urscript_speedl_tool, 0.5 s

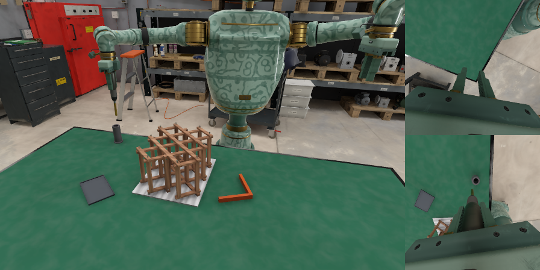R -415 314 1072, -1 100 0, 8 0 100, 34. L 555 182 785, 0 100 0, 3 0 100, 26. Base. Camera 628, 1 47 88, 100 -2 0

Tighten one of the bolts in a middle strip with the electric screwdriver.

speedl(in_tool([-0.154, -0.155, -0.072, 0.00, 0.00, 0.00]), a=5) # right
rq_move(198) # right
speedl(in_tool([0.000, 0.000, 0.000, 0.00, 0.00, 0.00]), a=5) # left
rq_move(194) # left
set_base([0.000, 0.000, 0.000])
